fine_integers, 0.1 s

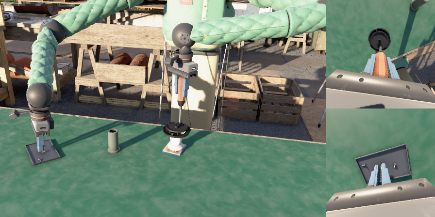R 853 -480 28, 8 -9 -99, -77 -64 0, 7. L 676 16 233, 0 0 -100, -64 -77 0, 29. Base. Camera 1753 144 668, -89 -16 -42, -19 98 3
85341,-47970,2822,27993,-13059,1670,711,67622,1552,23296,-29529,10708,-29,2863,0,0,0

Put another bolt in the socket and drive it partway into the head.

85340,-47974,2817,27997,-13059,1677,856,67807,1822,23350,-29536,10703,-55,0,0,-4,-2
